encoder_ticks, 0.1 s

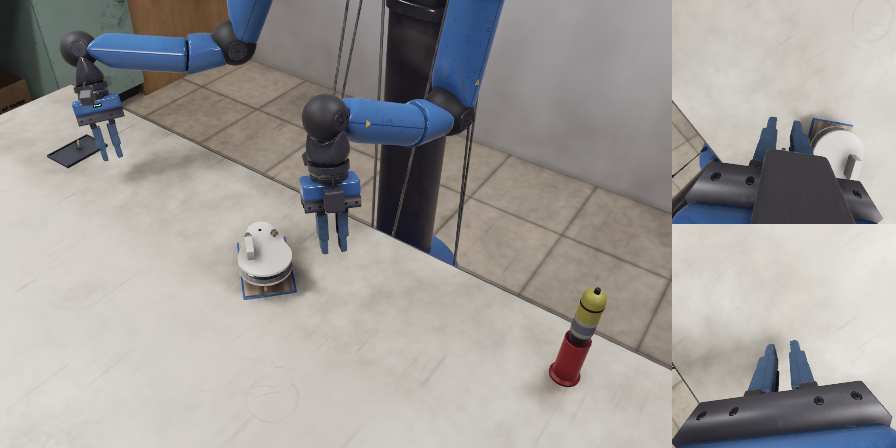R joints 36 17 85 23 -104 86, 487 -410 64, 16 35 -92, 89 -45 -1, 19. L joints -13 2 113 -14 -107 57, 462 180 102, 17 20 -96, 75 -66 0, 22. Torso joints 677. Base. Camera 1096 659 818, -61 -46 -65, -60 80 0
2463,2238,3010,2309,862,3023,19,1899,2068,3329,1890,836,2692,22,677,0,0,2048

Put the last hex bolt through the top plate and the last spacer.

2483,2286,2950,2209,886,2990,19,1899,2068,3330,1889,836,2692,22,677,0,0,2048
